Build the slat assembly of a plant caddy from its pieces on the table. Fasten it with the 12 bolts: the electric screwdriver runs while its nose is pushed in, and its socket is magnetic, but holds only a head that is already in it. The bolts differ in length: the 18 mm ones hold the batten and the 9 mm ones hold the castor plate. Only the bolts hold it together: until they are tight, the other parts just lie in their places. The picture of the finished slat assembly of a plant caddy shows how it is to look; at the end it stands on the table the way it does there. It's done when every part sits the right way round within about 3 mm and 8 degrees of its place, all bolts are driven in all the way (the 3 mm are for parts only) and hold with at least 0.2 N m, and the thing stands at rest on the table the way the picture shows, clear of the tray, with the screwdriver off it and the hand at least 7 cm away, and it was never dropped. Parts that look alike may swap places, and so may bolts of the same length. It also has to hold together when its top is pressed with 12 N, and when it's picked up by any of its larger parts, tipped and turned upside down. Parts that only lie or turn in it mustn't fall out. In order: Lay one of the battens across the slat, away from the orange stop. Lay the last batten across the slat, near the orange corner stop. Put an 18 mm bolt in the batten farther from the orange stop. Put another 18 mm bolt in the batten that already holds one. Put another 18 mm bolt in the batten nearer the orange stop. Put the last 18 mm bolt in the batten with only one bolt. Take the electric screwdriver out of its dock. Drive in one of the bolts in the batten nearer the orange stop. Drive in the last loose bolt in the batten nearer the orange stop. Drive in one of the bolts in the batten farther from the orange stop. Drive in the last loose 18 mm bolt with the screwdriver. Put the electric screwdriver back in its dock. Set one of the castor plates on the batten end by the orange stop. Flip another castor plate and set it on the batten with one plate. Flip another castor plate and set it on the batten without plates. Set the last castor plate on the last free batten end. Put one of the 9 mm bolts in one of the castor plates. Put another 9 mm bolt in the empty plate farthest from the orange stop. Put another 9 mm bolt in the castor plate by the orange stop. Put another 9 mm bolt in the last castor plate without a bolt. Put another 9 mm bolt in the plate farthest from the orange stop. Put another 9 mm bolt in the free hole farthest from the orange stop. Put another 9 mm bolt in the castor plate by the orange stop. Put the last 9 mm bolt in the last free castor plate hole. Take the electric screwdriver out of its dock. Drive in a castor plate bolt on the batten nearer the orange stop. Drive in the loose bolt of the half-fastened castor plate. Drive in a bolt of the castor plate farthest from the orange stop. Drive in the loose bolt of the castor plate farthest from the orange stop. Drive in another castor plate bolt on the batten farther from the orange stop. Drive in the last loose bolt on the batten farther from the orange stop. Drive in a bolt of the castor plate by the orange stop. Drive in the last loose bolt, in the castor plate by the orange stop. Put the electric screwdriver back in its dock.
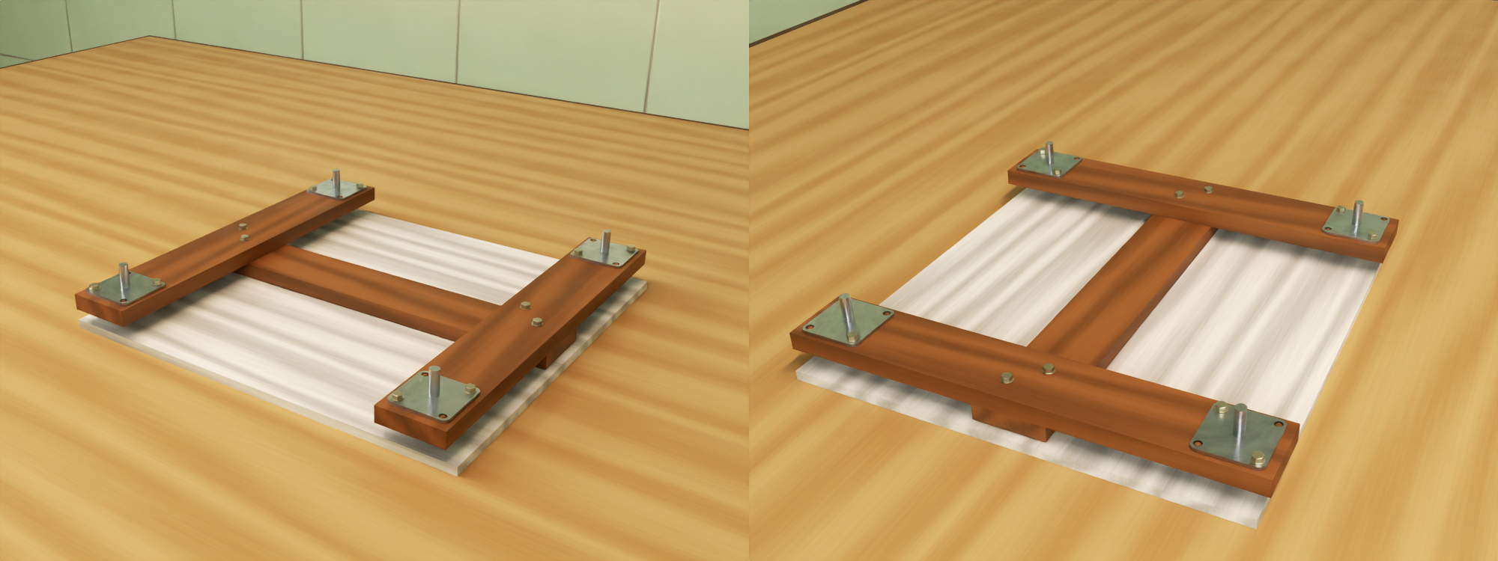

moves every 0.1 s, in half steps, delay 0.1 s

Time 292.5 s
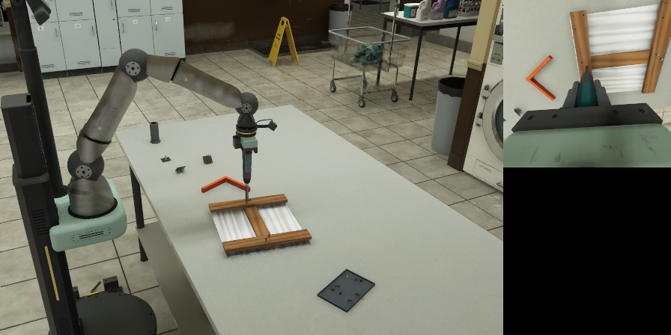C527 R496687615500600501524501403027e412597612

R500506500
R500508500
R500510500
hold
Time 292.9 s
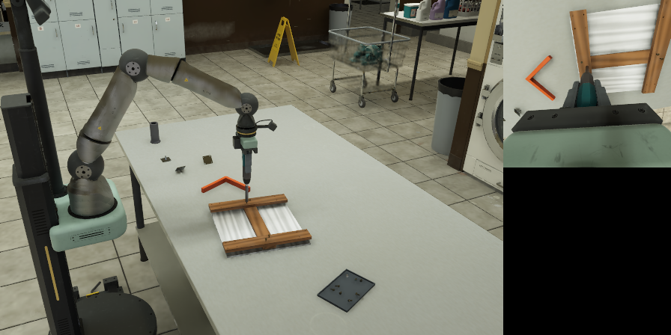C527 R496687615500600501524501403027e412597612

hold
R500510500
hold
hold
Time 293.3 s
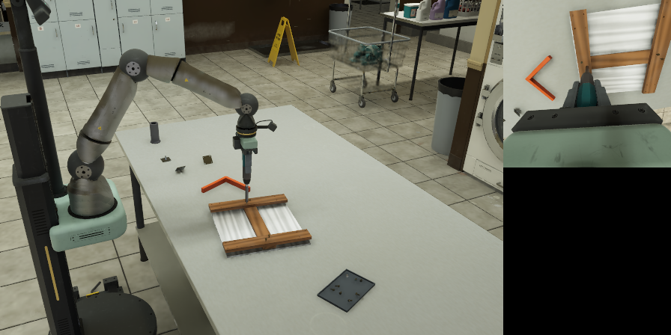C527 R496688615500600501524501403027e412597612

R500510500
hold
hold
R498510501
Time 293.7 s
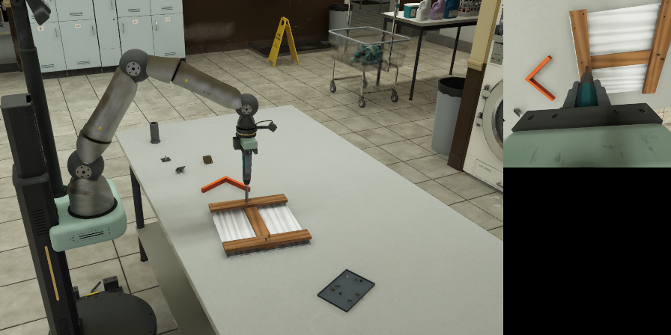C527 R496688615500600501524501403027e412597612

hold
R500510500
R500510500
hold
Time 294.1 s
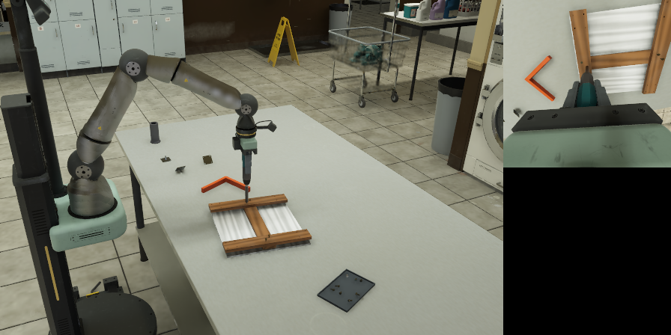C527 R496688615500600501524501403027e412597612

hold
R500510500
hold
R500510500
